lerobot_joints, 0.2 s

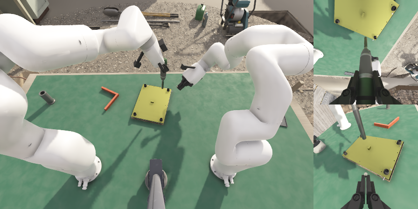R joints 1 28 0 111 47 79 -126, 487 -156 105, -39 72 -58, 92 31 -24, 3. L joints 7 -4 30 116 26 49 123, 451 -42 298, 9 -45 -89, 98 18 1, 29. Camera -90 -1 795, 55 -1 -84, -2 -100 0
{"right_j1.pos": 0.9, "right_j2.pos": 27.5, "right_j3.pos": 0.0, "right_j4.pos": 111.0, "right_j5.pos": 47.3, "right_j6.pos": 79.5, "right_j7.pos": -126.3, "right_grip.pos": 3, "left_j1.pos": 7.4, "left_j2.pos": -3.5, "left_j3.pos": 29.8, "left_j4.pos": 116.5, "left_j5.pos": 26.2, "left_j6.pos": 48.6, "left_j7.pos": 123.3, "left_grip.pos": 33}

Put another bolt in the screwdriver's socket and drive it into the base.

{"right_j1.pos": 0.4, "right_j2.pos": 30.4, "right_j3.pos": 3.3, "right_j4.pos": 108.5, "right_j5.pos": 49.1, "right_j6.pos": 80.2, "right_j7.pos": -137.1, "right_grip.pos": 3, "left_j1.pos": 7.4, "left_j2.pos": -3.6, "left_j3.pos": 29.8, "left_j4.pos": 116.4, "left_j5.pos": 26.2, "left_j6.pos": 48.8, "left_j7.pos": 123.3, "left_grip.pos": 0}
